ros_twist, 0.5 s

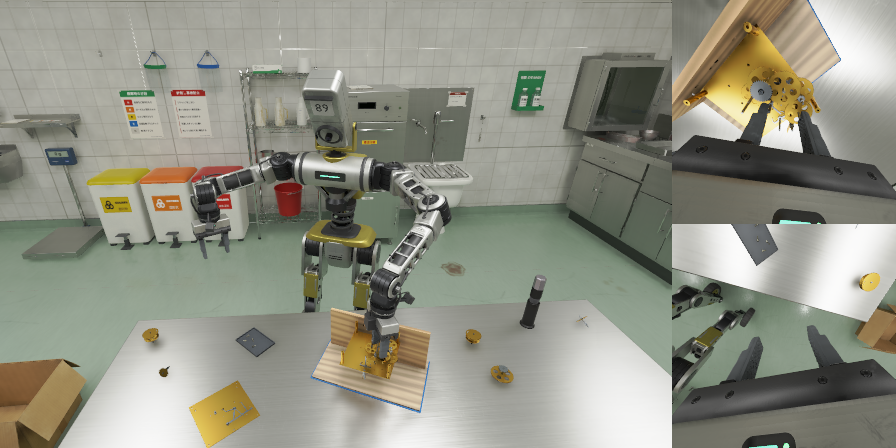R 430 -299 1038, -1 0 -100, 77 -64 -1, 63. L 559 294 917, 2 -1 -100, 83 55 1, 42. Base. Camera 1283 409 1650, -85 -28 -44, -31 95 0

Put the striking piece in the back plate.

right_twist: {linear: {x: 0.000, y: 0.000, z: 0.000}, angular: {x: 0.00, y: 0.00, z: 0.00}}
right_gripper: {position: 0.063}
left_twist: {linear: {x: 0.001, y: -0.001, z: -0.039}, angular: {x: -0.01, y: -0.01, z: 0.00}}
left_gripper: {position: 0.032}
cmd_vel: {linear: {x: 0.000, y: 0.000}, angular: {z: 0.000}}
